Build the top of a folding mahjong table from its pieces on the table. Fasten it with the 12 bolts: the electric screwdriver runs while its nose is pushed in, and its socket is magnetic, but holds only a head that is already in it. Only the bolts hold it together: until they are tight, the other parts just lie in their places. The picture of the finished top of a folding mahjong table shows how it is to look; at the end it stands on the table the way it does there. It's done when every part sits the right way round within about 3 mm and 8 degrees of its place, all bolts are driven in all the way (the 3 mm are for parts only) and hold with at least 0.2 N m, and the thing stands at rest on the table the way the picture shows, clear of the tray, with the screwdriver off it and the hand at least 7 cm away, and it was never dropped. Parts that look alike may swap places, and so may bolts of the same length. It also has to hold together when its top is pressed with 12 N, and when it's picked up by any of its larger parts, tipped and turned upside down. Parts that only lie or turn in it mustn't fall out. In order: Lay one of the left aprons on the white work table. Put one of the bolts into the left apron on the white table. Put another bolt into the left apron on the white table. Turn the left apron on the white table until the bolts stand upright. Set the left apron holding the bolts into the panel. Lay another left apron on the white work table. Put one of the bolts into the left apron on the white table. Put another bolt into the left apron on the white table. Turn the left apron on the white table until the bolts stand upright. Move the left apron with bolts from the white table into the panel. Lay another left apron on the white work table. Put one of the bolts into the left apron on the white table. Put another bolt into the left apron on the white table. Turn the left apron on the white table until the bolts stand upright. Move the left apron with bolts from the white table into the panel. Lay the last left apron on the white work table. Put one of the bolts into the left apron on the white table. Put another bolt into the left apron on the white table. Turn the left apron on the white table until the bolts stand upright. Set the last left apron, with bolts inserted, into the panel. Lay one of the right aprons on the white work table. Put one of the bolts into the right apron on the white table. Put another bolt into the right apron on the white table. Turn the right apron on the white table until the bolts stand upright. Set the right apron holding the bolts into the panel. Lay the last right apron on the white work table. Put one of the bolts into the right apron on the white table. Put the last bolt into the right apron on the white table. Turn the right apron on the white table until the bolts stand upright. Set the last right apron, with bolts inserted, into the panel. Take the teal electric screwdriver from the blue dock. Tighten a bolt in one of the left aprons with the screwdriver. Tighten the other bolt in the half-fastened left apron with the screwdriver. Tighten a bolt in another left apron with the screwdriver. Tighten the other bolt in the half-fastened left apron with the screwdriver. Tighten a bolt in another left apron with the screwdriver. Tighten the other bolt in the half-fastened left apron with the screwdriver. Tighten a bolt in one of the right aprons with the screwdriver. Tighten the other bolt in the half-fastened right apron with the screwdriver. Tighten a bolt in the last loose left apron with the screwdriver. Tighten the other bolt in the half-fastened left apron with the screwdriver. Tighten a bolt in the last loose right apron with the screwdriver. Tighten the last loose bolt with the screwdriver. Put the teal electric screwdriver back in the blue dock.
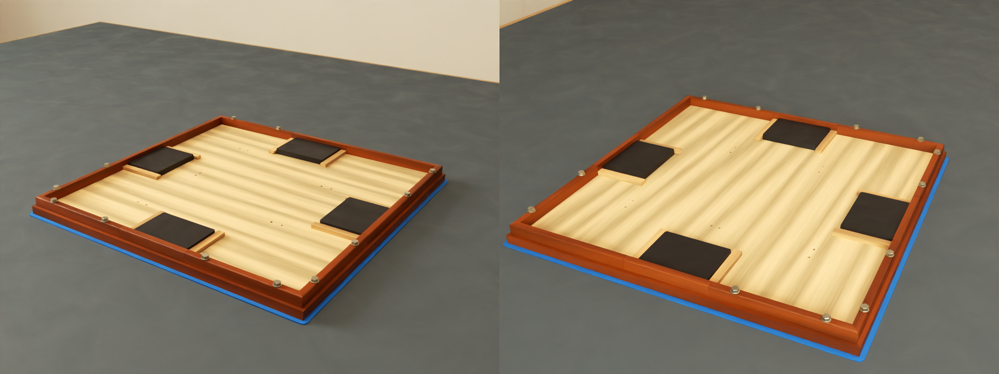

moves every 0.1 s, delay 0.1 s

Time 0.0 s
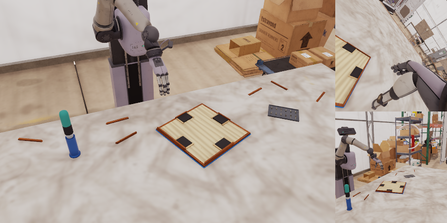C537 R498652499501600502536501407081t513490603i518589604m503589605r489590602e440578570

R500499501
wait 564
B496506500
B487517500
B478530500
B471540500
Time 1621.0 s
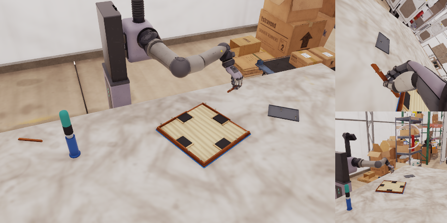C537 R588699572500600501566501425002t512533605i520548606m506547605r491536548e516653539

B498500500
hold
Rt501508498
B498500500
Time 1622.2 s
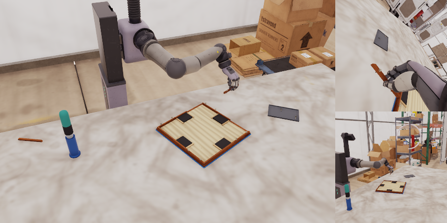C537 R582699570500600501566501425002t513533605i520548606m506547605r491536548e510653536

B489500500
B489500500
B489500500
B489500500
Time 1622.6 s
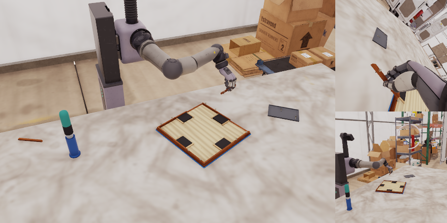C537 R578699568499600501566501425002t513533605i520548606m506547605r491536548e505653535

B490500500
B490500500
B491500500
B491500500
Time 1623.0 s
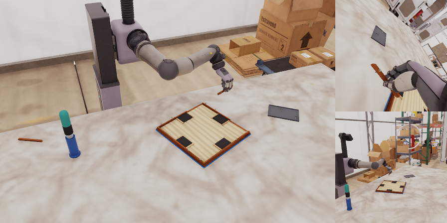C537 R575699567499600501566501425002t513533605i520548606m506547605r491536548e502653533

B492500500
B493500500
B494500500
B496500500
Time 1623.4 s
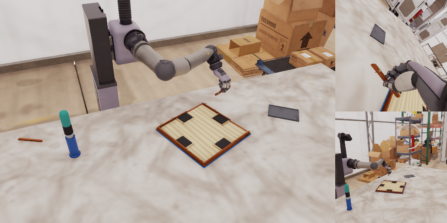C537 R571699566500600501566501425002t513533605i520548606m506547605r491536548e499653532

B497500500
hold
hold
B498500500
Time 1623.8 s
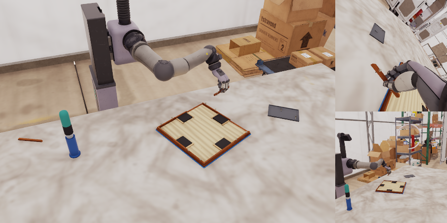C537 R570699565499600501566501425002t513533605i520548606m506547605r491536548e498653532

B496500500
B495500500
B493500500
B491500500
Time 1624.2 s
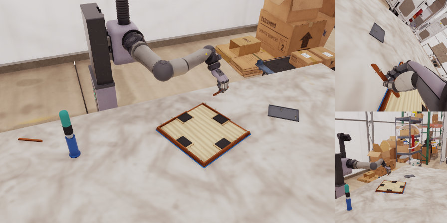C537 R569699565499600501566501425002t513533605i520548606m506547605r491536548e497653531

B489500500
B487500500
B486500500
B485500500
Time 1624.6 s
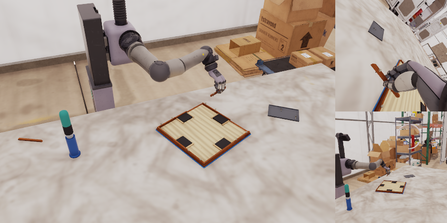C537 R564700563499600501566501425002t513533605i520548606m506547605r491536548e491653529

B484500500
B482500500
B482500500
B481500500
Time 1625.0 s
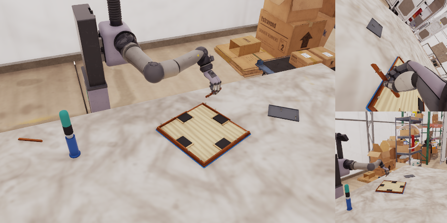C537 R559700561499600501566501425002t513533605i520548606m506547605r491536548e486653527

B481499500
B481499500
Ri500497499 B482500500
B482500500
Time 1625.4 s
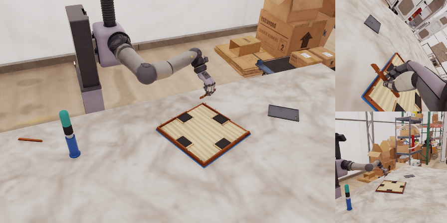C537 R551699557499600501566501425002t513533605i520548606m506547605r491536548e479653524

B482500500
B483500500
B484500499
B486500499
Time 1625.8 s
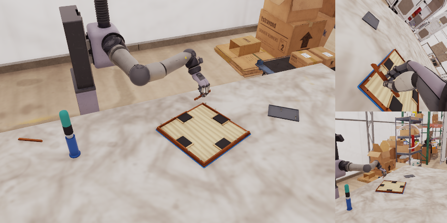C537 R544699555499600501566501425002t513533605i521548606m506547605r491536548e472653521

B487500500
B489500500
B490500500
B492500500
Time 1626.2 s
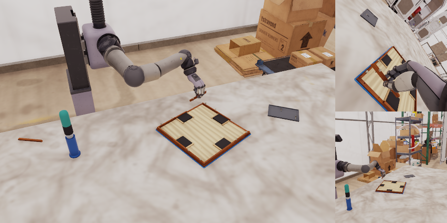C537 R539699553499600501566501425002t513533605i521548606m506547605r491536548e467653519

B494500500
B497500500
hold
hold
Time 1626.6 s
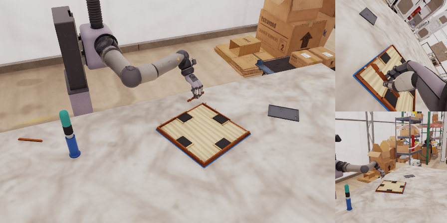C537 R536699552500600501566501425002t513533605i521548606m506547605r491536548e464653518

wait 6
Rt501509497
hold
hold
hold
hold
hold
R498502501
R497506501
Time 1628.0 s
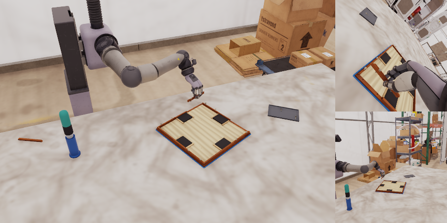C537 R537699552499600501566501425002t513533605i521548606m506547605r491536548e464653518

R494513501
R492520502
R492523502
R494521502t502509497
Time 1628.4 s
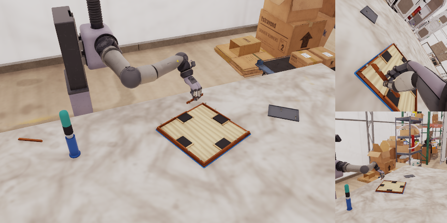C537 R535705552499600501566501425002t513533605i521548606m506547605r491536548e463654518

R496516501
R498510501
R499506501t501508497
hold
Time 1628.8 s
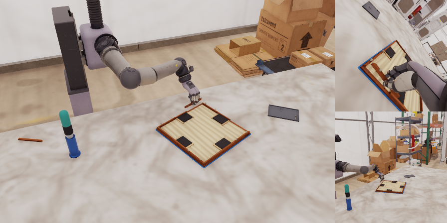C537 R534710552499600501566501425002t513533605i521548606m506547605r491536548e463654517

hold
hold
hold
hold
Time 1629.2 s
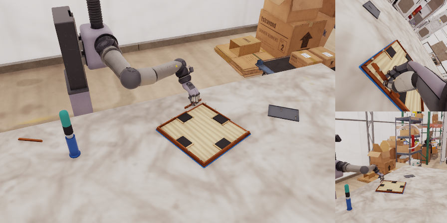C537 R534711552499600501566501425002t513533605i521548606m506547605r491536548e463654518

hold
hold
hold
Rt500508498
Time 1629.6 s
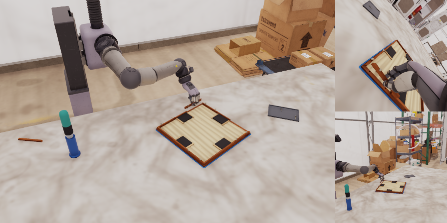C537 R534711552499600501566501425002t513533605i521548606m506547605r491536548e463654518

hold
Ri499496499
hold
hold
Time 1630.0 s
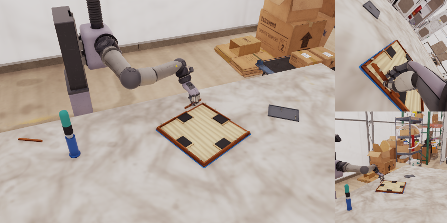C537 R534711552499600501566501425002t513533605i521548606m506547605r491536548e463654518

hold
hold
hold
hold
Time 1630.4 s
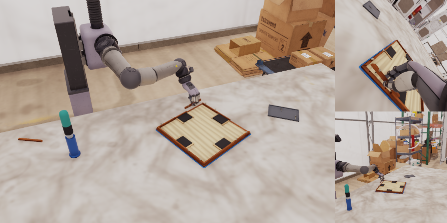C537 R534711552499600501566501425002t513533605i521548606m506547605r491536548e463654518

hold
hold
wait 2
Rt501509497
hold
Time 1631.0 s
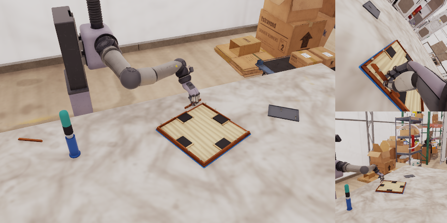C537 R534711552499600501566501425002t513533605i521548606m506547605r491536548e463654518

hold
hold
hold
hold
hold
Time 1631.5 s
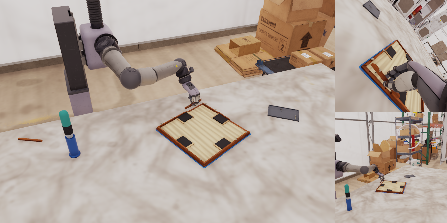C537 R534711552499600501566501425002t513533605i521548606m506547605r491536548e463654518

hold
hold
hold
hold
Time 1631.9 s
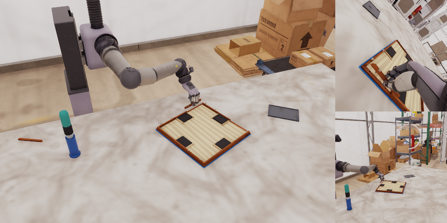C537 R534711552499600501566501425002t513533605i521548606m506547605r491536548e463654518

hold
hold
hold
hold
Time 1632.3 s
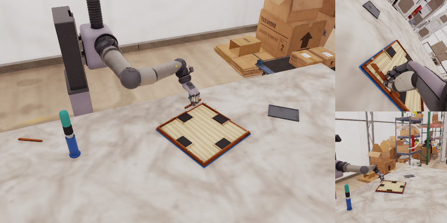C537 R534711552499600501566501425002t513533605i521548606m506547605r491536548e463654518

hold
hold
hold
hold
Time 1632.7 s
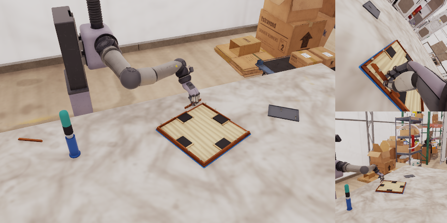C537 R534711552499600501566501425002t513533605i521548606m506547605r491536548e463654518

hold
hold
hold
hold
hold
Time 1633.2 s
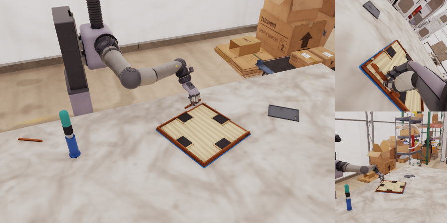C537 R534711552499600501566501425002t513533605i521548606m506547605r491536548e463654518

hold
hold
hold
hold
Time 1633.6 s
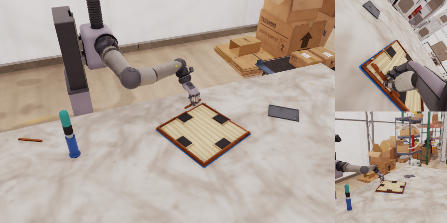C537 R534711552499600501566501425002t513533605i521548606m506547605r491536548e463654518

hold
hold
hold
hold
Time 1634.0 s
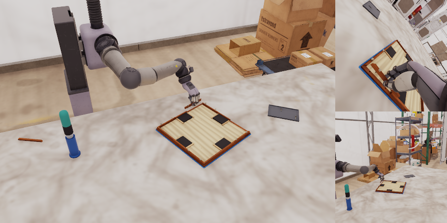C537 R534711552499600501566501425002t513533605i521548606m506547605r491536548e463654518

hold
hold
hold
hold
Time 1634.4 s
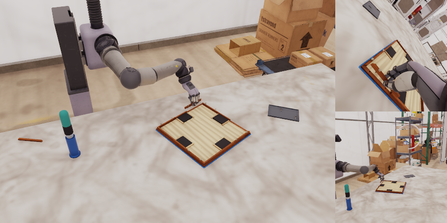C537 R534711552499600501566501425002t513533605i521548606m506547605r491536548e463654518

hold
hold
hold
R500500501500499500500
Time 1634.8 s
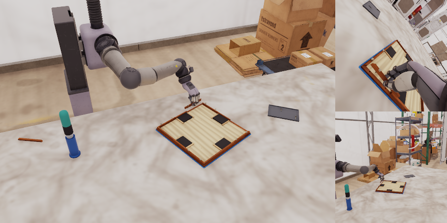C537 R534711552499600501566501425002t513533605i521548606m506547605r491536548e463654518

R502501502500498500500
R503503503500496499500
R505505505500495499500
R505505506501495498500
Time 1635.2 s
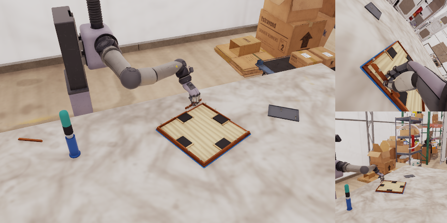C537 R534711552500600502568501427002t513533605i521548606m506547605r491536548e464654518

R504504505501496499500
R502503503
R501503502
R500504501m499496499
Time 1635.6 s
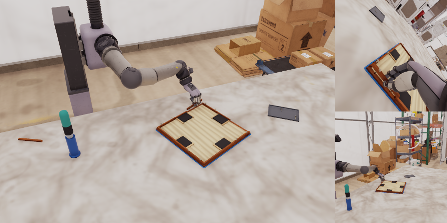C537 R536713554501600502571501430002t513533605i521548606m506547605r491536548e464654518

R500504501
R499504500
R499503500
R498503500
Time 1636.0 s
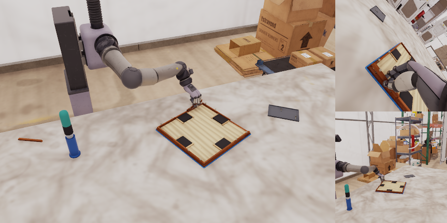C537 R536715554501600503571501430002t513533605i521548606m505547606r491536548e464654518

R499502500499500501500
R499502501498500502500
R500502501497500503500
R500502501497500503500
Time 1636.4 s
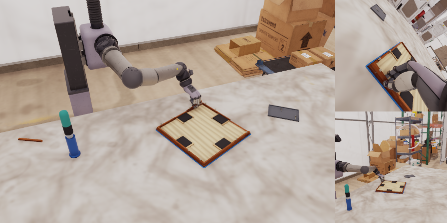C537 R536716554499600501571501430002t513533605i521548606m505547606r491536548e465654519

R500502501
R500501501499500501500
R500500501499500501500t500508497
hold
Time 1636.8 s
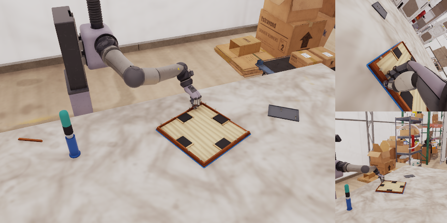C537 R536717554497600499571501430002t513533605i521548606m505547606r491536548e467654519

Rm500496498
hold
hold
hold
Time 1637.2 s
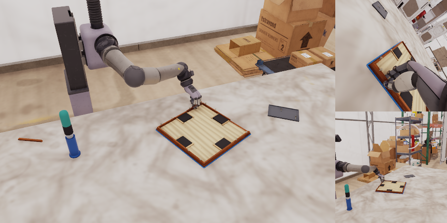C537 R536717554496600498571501430002t513533605i521548606m505547606r491536548e467654520

hold
hold
R500499500
R500499499500501500500t501506498i499496498
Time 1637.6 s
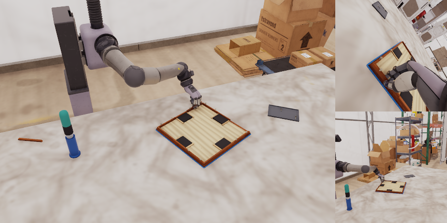C537 R536717554496600498571501430000t512535604i521547606m505547605r491536548e467654520

hold
R500500499500502499500
R500500499500502499500i499497499
R500500499500502500500m500496498
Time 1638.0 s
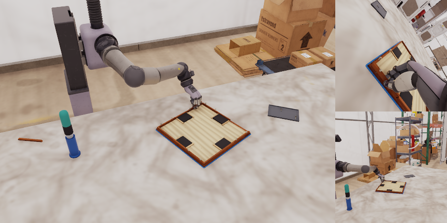C537 R536717553497600499570501429000t513535604i520547605m505547605r491536548e467654520

R500500500500502500500
R500500500
R499500500
hold
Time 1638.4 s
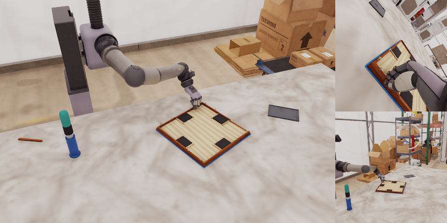C537 R536717553497600499569501427000t513536604i520546605m505545605r491536548e467654520

Rt500504499
R499500500
hold
Rt500503499m500498499
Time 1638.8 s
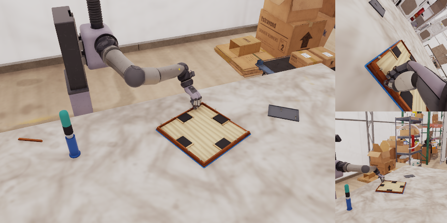C537 R536717553497600499569501427000t513536604i520546605m505545605r491536548e467654520

Rt500501500i500499500m500499500
Rt500499500i500501500m500501500
Rt500497500i500503500m500503500
Ri500503500m500503500
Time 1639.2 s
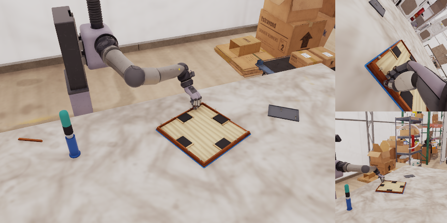C537 R536717553497600499569501427000t513534604i520547605m505546605r491536548e467654520

hold
Rt500497500r500499502
Rt500497500m500501500r500499504
Rr500499505
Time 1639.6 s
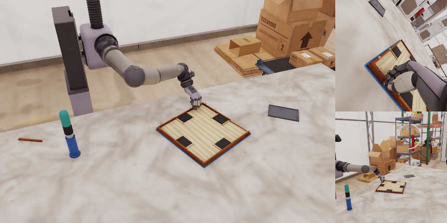C537 R536717553497600499569501427004t513532604i520549605m505548605r491535549e467654520

Rt500498500r500499504
Rr500499503
Rr500499502
hold
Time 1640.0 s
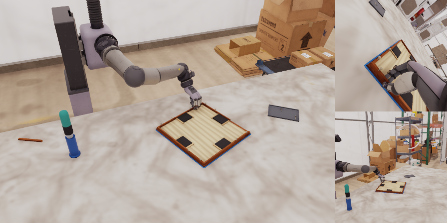C537 R536717553497600499569501427007t513530604i520549605m505549605r491534554e467654520

hold
hold
hold
Rt500498500i500502500m500502500
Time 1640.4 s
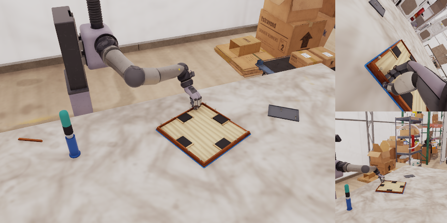C537 R536717553497600499569501427007t513529604i520549605m505549605r491533555e467654520

hold
hold
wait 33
Rt500498500i500502500m500502500
Rt500496500i500504500m500504500
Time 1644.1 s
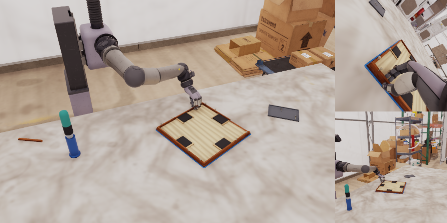C537 R536717553497600499569501427011t513527604i520551605m505551605r491533555e467654520

hold
hold
hold
R499496500
R499493500
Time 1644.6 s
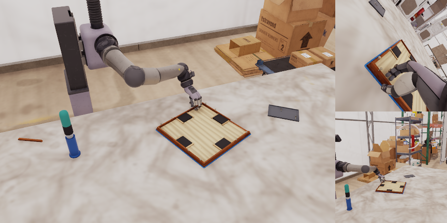C537 R536717553497600499569501427018t513524604i520555605m505555605r491533555e467654520

R500487501
R500481501
R500479501
R499480501
